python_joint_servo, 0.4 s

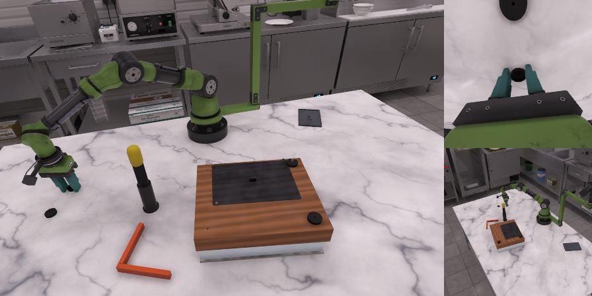R joints 55 58 -20 64 -8 76 101, 210 -501 14, -10 2 -99, -26 -97 0, 32. Camera 941 -127 592, -80 16 -58, 23 97 -5
arm.servo_j([0.955, 1.018, -0.354, 1.111, -0.135, 1.323, 1.761])
arm.gripper.move(0.032)

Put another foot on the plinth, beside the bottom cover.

arm.servo_j([0.954, 1.013, -0.356, 1.110, -0.138, 1.330, 1.759])
arm.gripper.move(0.027)
